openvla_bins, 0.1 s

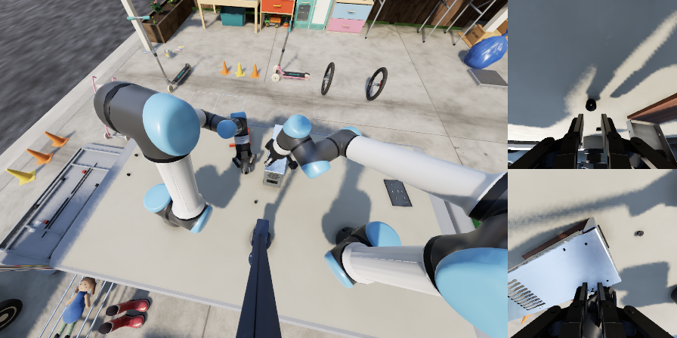R 77 -38 766, -20 32 93, -65 67 -37, 14. L -41 2 917, 12 92 38, 98 -16 8, 25. Camera 846, 0 -49 -87

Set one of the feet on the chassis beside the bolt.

128 128 128 128 128 128 42 128 127 129 117 129 127 76
